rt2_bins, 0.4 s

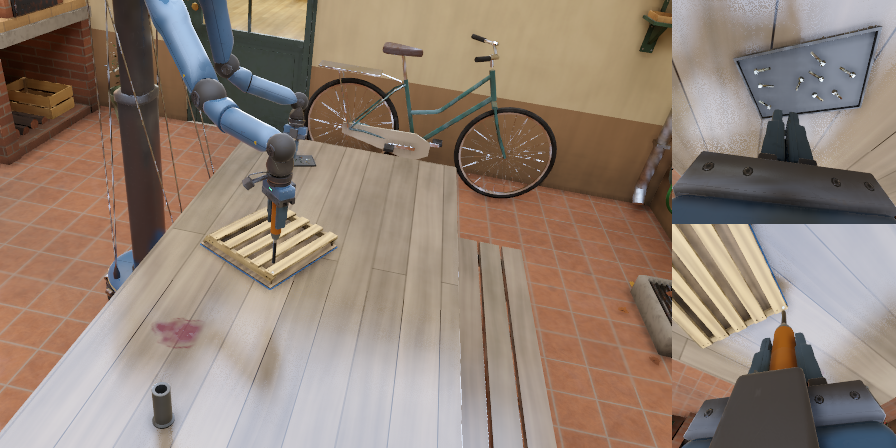R 553 -548 236, 0 0 -100, 72 -69 0, 30. L 420 265 46, 1 -26 -97, 100 2 0, 7. Base. Camera 837 -1807 1065, -8 84 -54, 98 16 12

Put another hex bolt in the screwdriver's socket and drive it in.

0 128 128 128 128 128 128 253 133 141 135 143 128 123 231 128 128 128
